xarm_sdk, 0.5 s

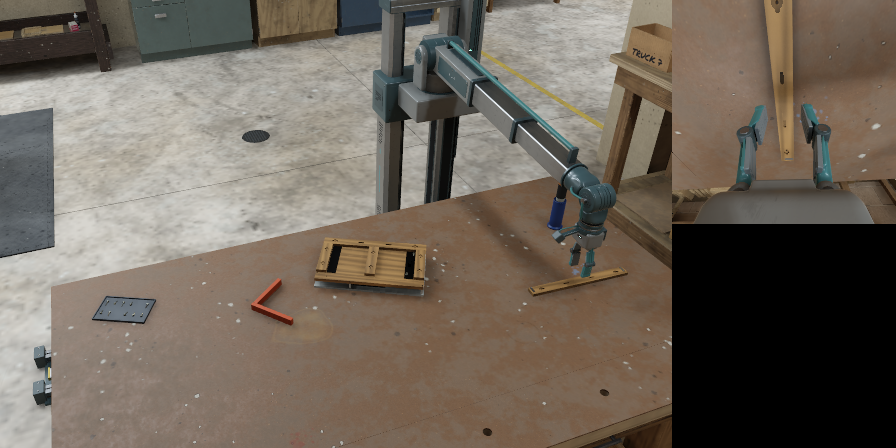R 979 4 60, 0 -1 -100, -100 4 0, 44. Base. Camera 2143 -1089 1209, -79 25 -56, 32 95 -2
arm.set_servo_cartesian([979.5, 3.6, 60.4, -179.9, -0.5, -92.3])
arm.set_gripper_position(390)
base.move(0.0, 0.0, 0.0)

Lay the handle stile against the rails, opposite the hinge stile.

arm.set_servo_cartesian([981.8, 41.9, 65.8, -179.9, -0.3, -92.3])
arm.set_gripper_position(395)
base.move(0.0, -0.3, 0.0)
